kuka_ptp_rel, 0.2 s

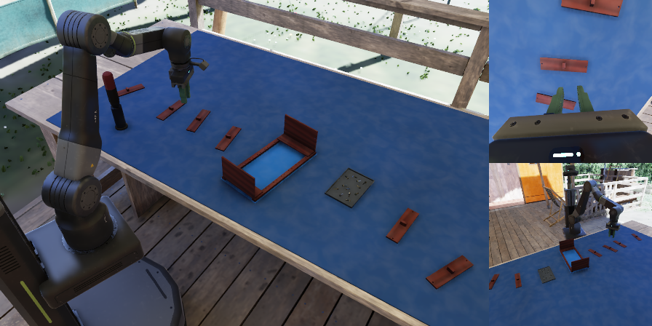R joints -30 37 71 0 72 80, 563 220 115, 0 -1 -100, -77 -64 1, 26. Torso joints 303. Base. Camera -21 -920 958, 44 59 -68, 79 -61 -2

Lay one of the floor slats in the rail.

PTP_REL {A1 2.16, A2 3.74, A3 -1.28, A4 -0.01, A5 -2.55, A6 3.82}
